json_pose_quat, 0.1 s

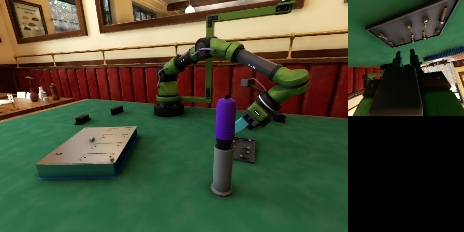R 271 369 52, -7 -66 -75, 99 -15 4, 24. Camera 831 410 283, -86 -40 -31, -41 91 -4
{"arm": {"position": [0.271, 0.369, 0.052], "rotation": [0.244, 0.713, 0.605, -0.257], "gripper": 0.024}}

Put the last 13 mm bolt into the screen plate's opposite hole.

{"arm": {"position": [0.266, 0.373, 0.048], "rotation": [0.243, 0.696, 0.621, -0.267]}}
